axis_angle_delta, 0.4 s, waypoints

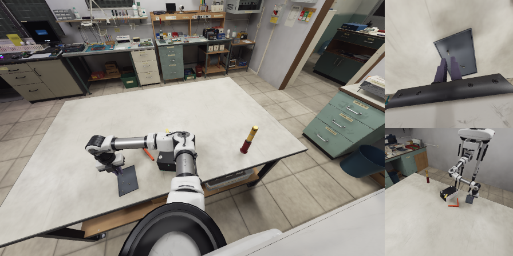R 654 259 53, -8 0 -100, 3 -100 0, 10. Base. Head -17 47. Camera 246 -24 721, 66 -20 -73, -29 -96 0

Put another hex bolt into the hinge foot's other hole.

position: 1.7 0.0 -3.2
head: 0.1 0.0
